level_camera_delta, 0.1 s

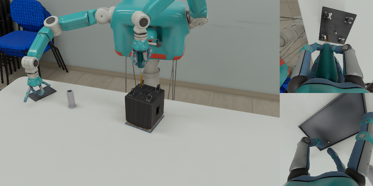R -619 907 1380, 0 100 0, 88 0 -47, 11, tips 0 -12 111, 96 0 109, 0 12 111, -96 0 109. L 0 616 1215, 0 100 0, 44 0 -90, 26, tips 0 20 122, 20 0 122, 0 -20 122, -21 0 122. Base. Camera 1693, -1 55 84, 100 1 0

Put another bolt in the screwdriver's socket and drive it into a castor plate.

R500500500500500500501t500500500i501500499m500500500r501500501 L500503500500500500485t500470479i458503463m502540467r541503465 B500500500
